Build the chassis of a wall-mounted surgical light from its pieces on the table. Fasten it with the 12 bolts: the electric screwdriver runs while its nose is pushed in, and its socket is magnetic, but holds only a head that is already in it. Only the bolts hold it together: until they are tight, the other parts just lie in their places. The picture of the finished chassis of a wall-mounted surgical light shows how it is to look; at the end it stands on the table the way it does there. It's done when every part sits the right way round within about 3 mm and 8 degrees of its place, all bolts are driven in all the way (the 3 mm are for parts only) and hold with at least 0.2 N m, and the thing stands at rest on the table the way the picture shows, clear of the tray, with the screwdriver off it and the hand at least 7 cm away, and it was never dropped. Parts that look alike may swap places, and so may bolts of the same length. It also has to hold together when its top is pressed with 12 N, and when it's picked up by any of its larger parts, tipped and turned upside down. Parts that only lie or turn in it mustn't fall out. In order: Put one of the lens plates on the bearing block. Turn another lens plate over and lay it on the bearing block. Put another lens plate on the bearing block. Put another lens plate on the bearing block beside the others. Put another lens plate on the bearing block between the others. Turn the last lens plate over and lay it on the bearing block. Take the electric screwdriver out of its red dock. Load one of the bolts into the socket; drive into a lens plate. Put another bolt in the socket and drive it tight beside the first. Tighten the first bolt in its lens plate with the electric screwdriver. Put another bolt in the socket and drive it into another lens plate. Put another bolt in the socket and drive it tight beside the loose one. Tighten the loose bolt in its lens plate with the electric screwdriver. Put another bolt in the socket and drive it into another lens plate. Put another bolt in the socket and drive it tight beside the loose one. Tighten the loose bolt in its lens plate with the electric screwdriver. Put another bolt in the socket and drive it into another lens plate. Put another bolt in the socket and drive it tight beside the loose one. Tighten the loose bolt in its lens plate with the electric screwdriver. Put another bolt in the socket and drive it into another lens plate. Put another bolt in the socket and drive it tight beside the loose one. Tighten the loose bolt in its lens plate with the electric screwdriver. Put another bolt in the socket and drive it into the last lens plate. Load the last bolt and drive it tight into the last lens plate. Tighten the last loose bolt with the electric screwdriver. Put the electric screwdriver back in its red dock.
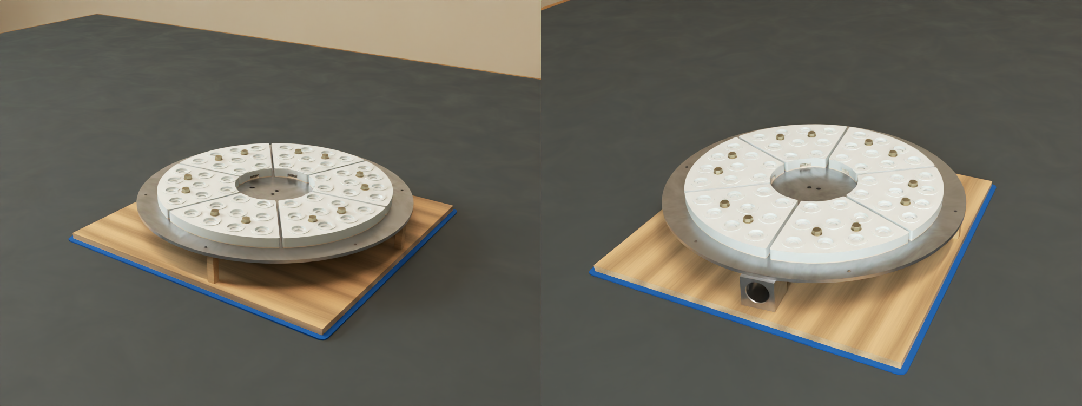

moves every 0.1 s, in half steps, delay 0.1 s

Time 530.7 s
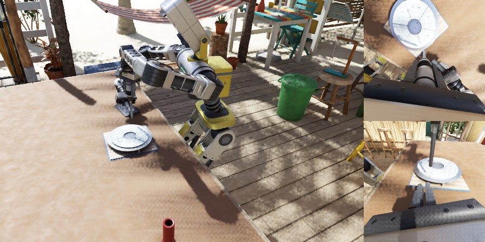C534 R439699574541541418423468445007e448650678 L442663552500600500418500557033e480607490

R494514538522466571500 L492504422
R491514539523460569500 L489508412e535512449
R490514541526456566500 L488510410
R490514541527450562500 L485508411
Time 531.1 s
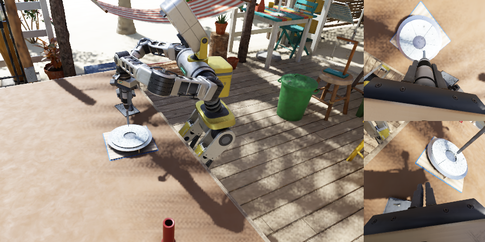C534 R437703583531573439466449421007e447640679 L440665533500600501418500557033e488610479

R490512541530446556500e486458482 L487508418
R490510543533442553500 L488510427
R490510543533440547500 L491512439
R490512541534442539500 L493512452
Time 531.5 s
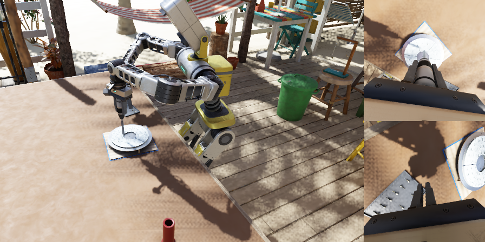C534 R435705592517594470523467409007e444632675 L438668517500600501418500557033e494614471

R491512535533448532500 L493510467
R491512529529456526500e484478468 L498510482
R493512523523466518500 L499506491
R495512518517474511500 L499502497
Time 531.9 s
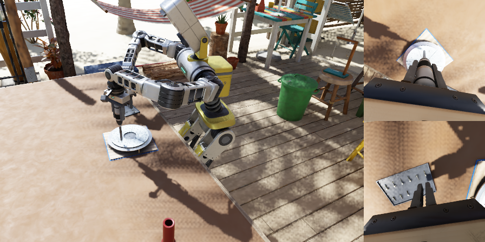C534 R433708599503600495557494418007e441628668 L437670512500600500418500557033e495616470

R498512512510484506500 L500500500
R500510506505492504500 L500502500
R502506501
hold
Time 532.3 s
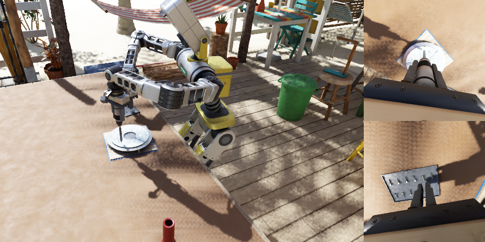C534 R433710600500600500564500423007e440628667 L437671512500600500418500557033e495616469

R500502500
hold
hold
hold
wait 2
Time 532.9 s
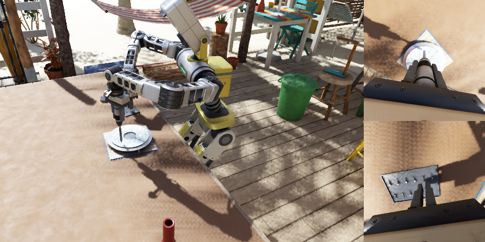C534 R433710600500600500564500423007e440628667 L437671512500600500418500557033e495616469

hold
hold
hold
hold
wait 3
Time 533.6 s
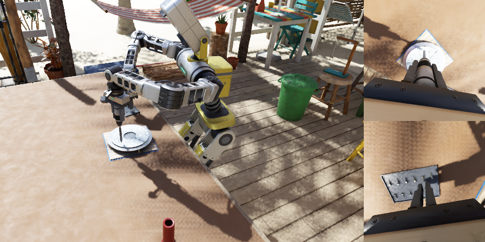C534 R433710600500600500564500423007e440628667 L437671512500600500418500557033e495616469

hold
hold
hold
hold
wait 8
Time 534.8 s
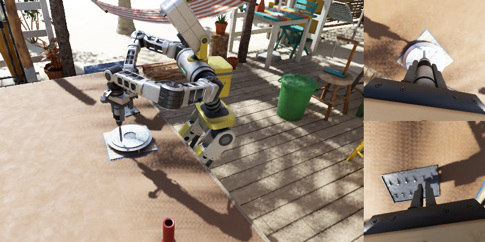C534 R433710600500600500564500423007e440628667 L437671512500600500418500557033e495616469

hold
hold
hold
hold
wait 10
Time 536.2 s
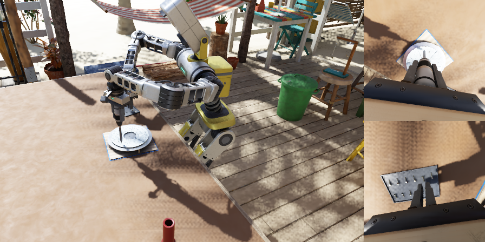C534 R433710600500600500564500423007e440628667 L437671512500600500418500557033e495616469

hold
hold
hold
hold
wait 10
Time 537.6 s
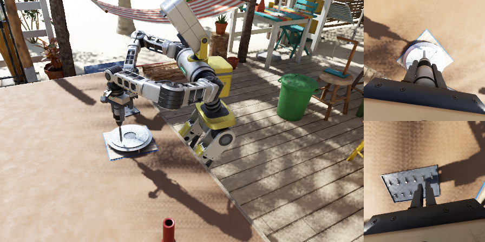C534 R433710600500600500564500423007e440628667 L437671512500600500418500557033e495616469

hold
hold
hold
hold
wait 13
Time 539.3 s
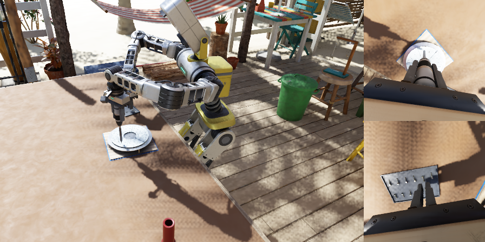C534 R433710600500600500564500423007e440628667 L437671512500600500418500557033e495616469

hold
hold
hold
hold
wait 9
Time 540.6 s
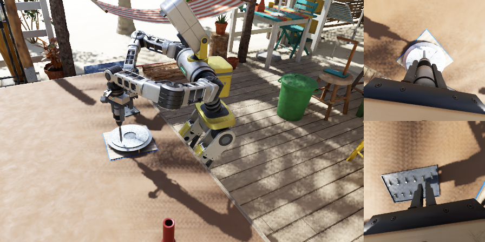C534 R433710600500600500564500423007e440628667 L437671512500600500418500557033e495616469

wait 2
L501498503
R502502501 L501500503
R504506501 L503502503
R503510503 L505502504
R503512503500498500500 L503502503
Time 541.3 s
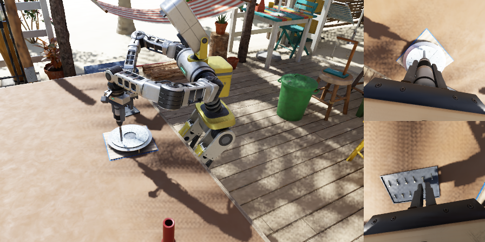C534 R433711601500600500564500423007e440629667 L437671512500600500418500557033e495616469

R503512503 L501502503
R503512503 L499502502
R503512503 L500502500
R502510501 L500504500
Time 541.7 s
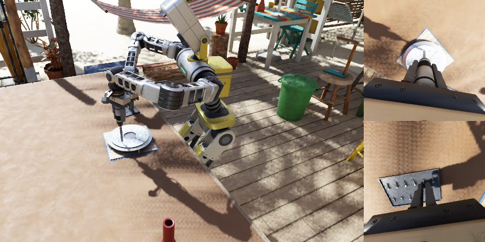C534 R434714601500600500565500424007e440630667 L437672513500600500418500557033e495617469

R500508500 L500504500
R500506500 L500502500
L502502501
R500502500 L502502501
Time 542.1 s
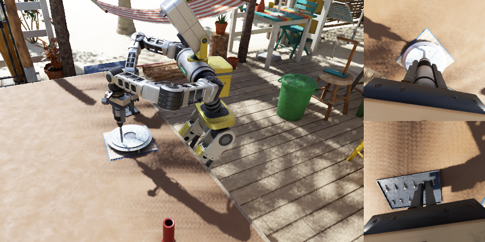C534 R434715601500600500565500424007e440631667 L437673513500600500418500557033e495617469

R500502500500500500493 L500502500
L499502497
L501502498
L500502500
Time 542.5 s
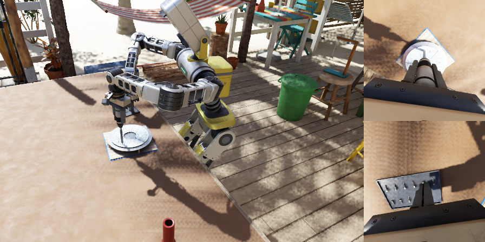C534 R434715601500600500565500424001e440631667 L437674512500600500418500557033e495618469

L500504500e499494502
L500508500
L500510500
L500510500
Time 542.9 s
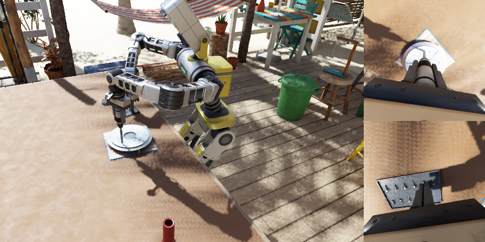C534 R434715601500600500565500424001e440631667 L437674512500600500418500557033e495617469

hold
hold
hold
hold
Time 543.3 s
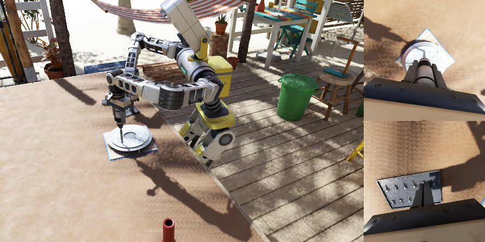C534 R434715601500600500565500424001e440631667 L437674512500600500418500557033e495617469

hold
hold
hold
hold
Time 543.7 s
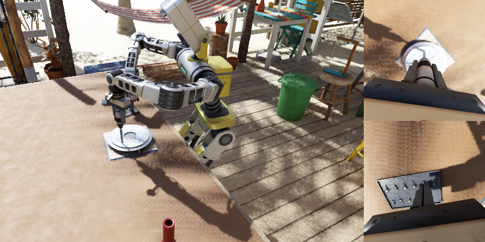C534 R434715601500600500565500424001e440631667 L437674512500600500418500557033e495617469

hold
hold
hold
hold
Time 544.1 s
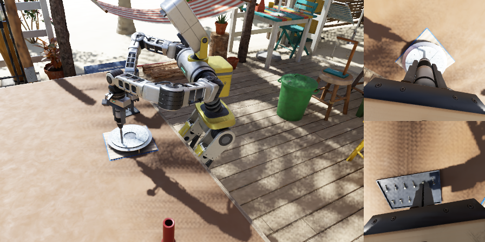C534 R434715601500600500565500424001e440631667 L437675512500600500418500557033e495617469

hold
L500508500
hold
hold
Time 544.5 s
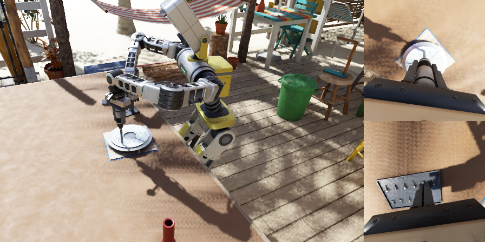C534 R434715601500600500565500424001e440631667 L437675512500600500418500557033e495617469

hold
hold
hold
hold
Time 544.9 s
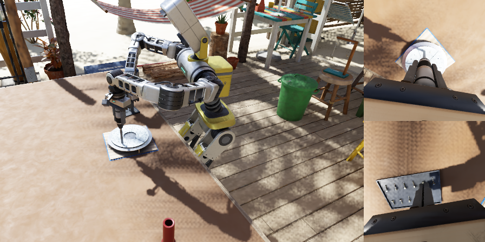C534 R434715601500600500565500424001e440631667 L437675512500600500418500557033e495617469

hold
L500502500
L500500500
L500498500
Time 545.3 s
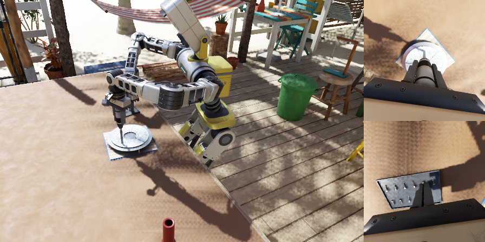C534 R434715601500600500565500424001e440631667 L437674512500600500418500557033e495617469

L500498500
hold
hold
hold
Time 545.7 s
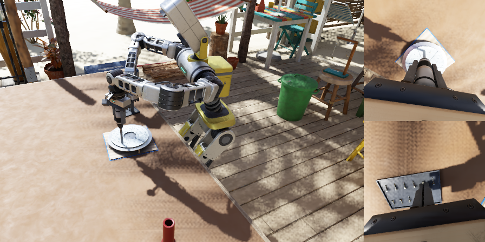C534 R434715601500600500565500424001e440631667 L437674512500600500418500557033e495617469

hold
hold
hold
hold
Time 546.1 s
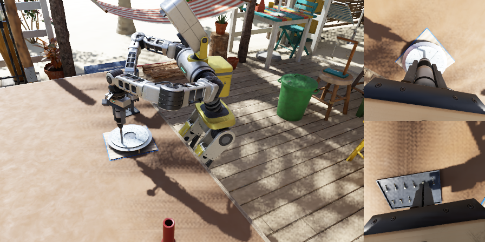C534 R434715601500600500565500424001e440631667 L437674512500600500418500557033e495617469

hold
hold
hold
hold
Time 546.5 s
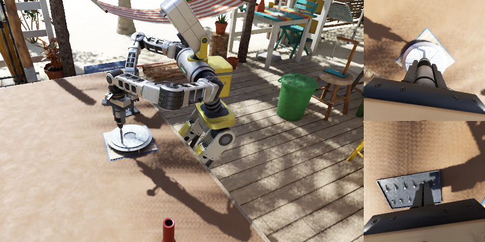C534 R434715601500600500565500424001e440631667 L437674512500600500418500557033e495617469

hold
hold
R500500500
R502498501 L500500500
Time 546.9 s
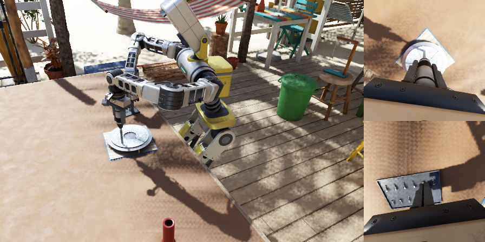C534 R434715601500600500565500424001e440631667 L437674512500600500418500557033e495617469

R501492498498502499500 L500504500
R500486496495508496500 L500506500
R502486490490516492500 L500510500
R504486484485524490500 L500510500
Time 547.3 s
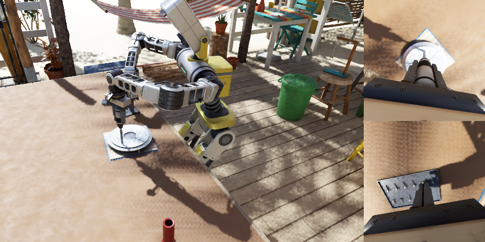C534 R434713600503600496560495420001e441630668 L437675512500600500418500557033e495617469

R504484478479534483500 L500510500
R506482472473542477500
R507484466469550469500
R508484462468556462500e517518528
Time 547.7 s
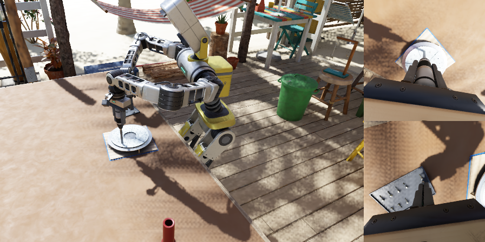C534 R436709594515595474529471409001e444634675 L437675512500600500418500557033e495617469

R506484462467558457500
R504484461469556454500
R506484462471552446500
R504482461473548442500 L500508500
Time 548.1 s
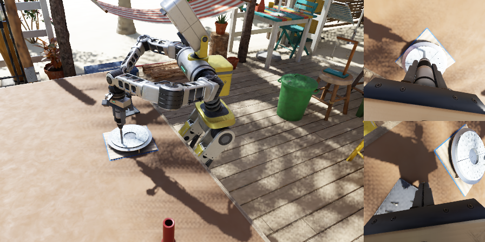C534 R437705586529577444475450417001e447639679 L437675512500600500418500557033e495617469

R504482461474546439500
R506480462476542435500
R505478464477534431500 L500510500
R504478463480528430500
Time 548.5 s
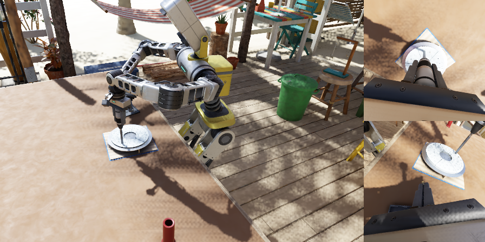C534 R438701577540548422429461441001e449648679 L437675513500600500418500557033e495617469

R506480462482524435500e495536485
R508482462485520445500
R508486462488514454500
R509490465490508464500
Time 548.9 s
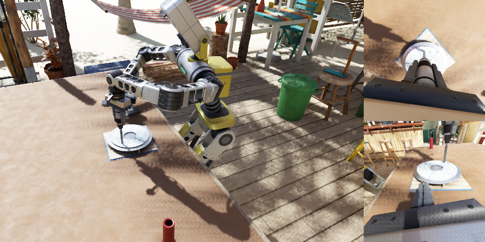C534 R440697569542520411411491456001e448656675 L437675513500600500418500557033e495618469

R512494470493504478500
R510496474496502488500
R510498480
R506500485
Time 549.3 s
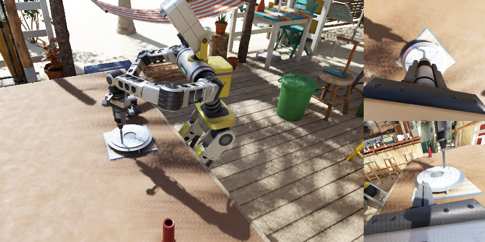C534 R442696563542512410409500458001e447660672 L437675513500600500418500557033e495618469

R503500493
hold
L500510500
hold
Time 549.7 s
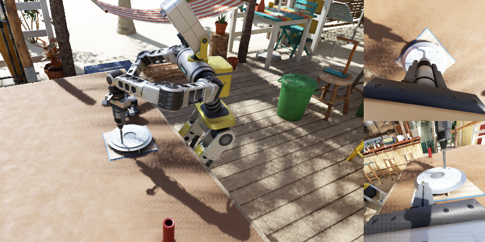C534 R442696562542512410409500458001e447660672 L437676513500600500418500557033e495618469

hold
hold
hold
hold
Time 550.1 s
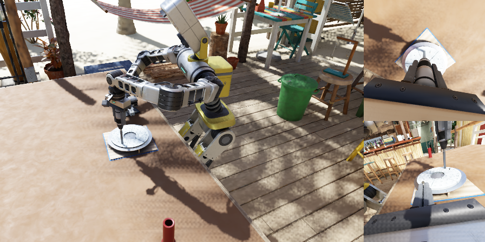C534 R442696562542512410409500458001e447660672 L437676513500600500418500557033e495618469

hold
hold
hold
hold
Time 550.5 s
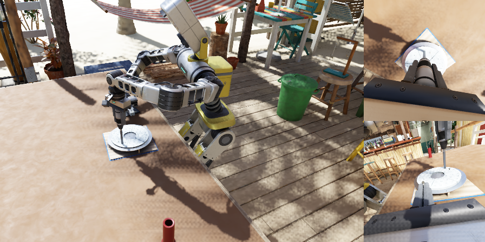C534 R442696562542512410409500458001e447660672 L437676512500600500418500557033e495618469

hold
hold
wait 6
L500506500
L500502500
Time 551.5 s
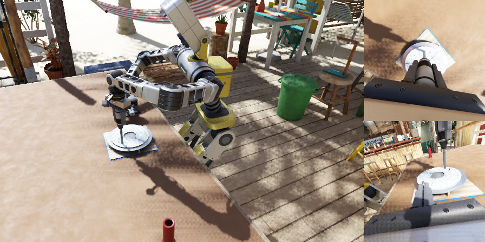C534 R442696562542512410409500458001e447660672 L437676512500600500418500557033e495618469

L500500500
L500500500
L500500500
hold
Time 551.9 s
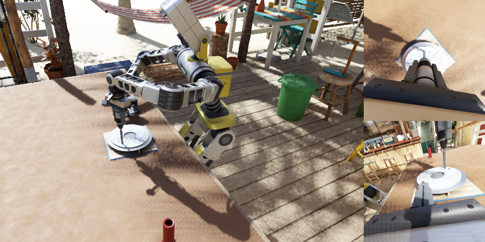C534 R442696562542512410409500458001e447660672 L437675512500600500418500557033e495618469

hold
hold
hold
hold
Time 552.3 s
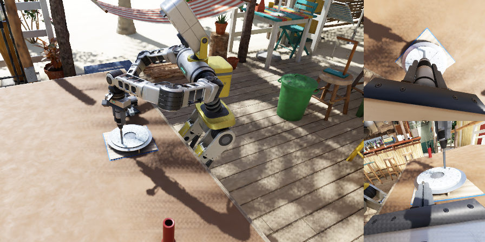C534 R442696562542512410409500458001e447660672 L437675512500600500418500557033e495618469

hold
hold
hold
hold
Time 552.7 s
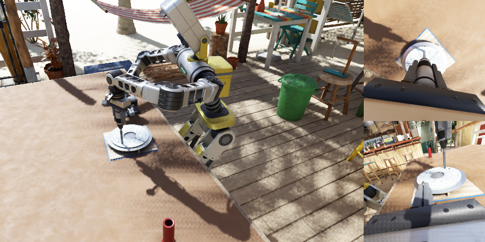C534 R442696562542512410409500458001e447660672 L437675512500600500418500557033e495618469

hold
hold
hold
hold
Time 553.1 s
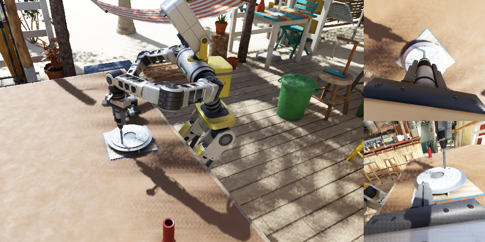C534 R442696562542512410409500458001e447660672 L437675512500600500418500557033e495618469

hold
hold
hold
hold
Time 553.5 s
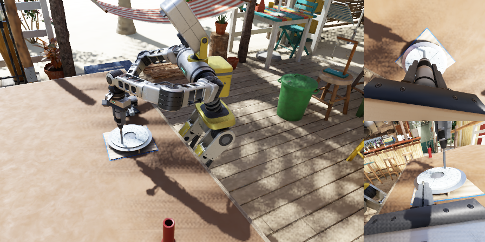C534 R442696562542512410409500458001e447660672 L437675512500600500418500557033e495618469

hold
hold
hold
hold
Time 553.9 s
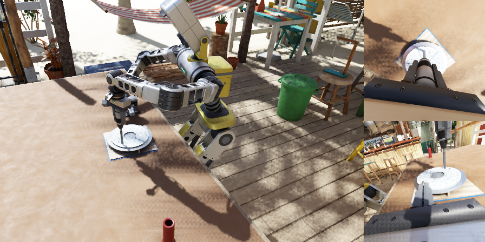C534 R442696562542512410409500458001e447660672 L437675512500600500418500557033e495618469

hold
hold
hold
hold
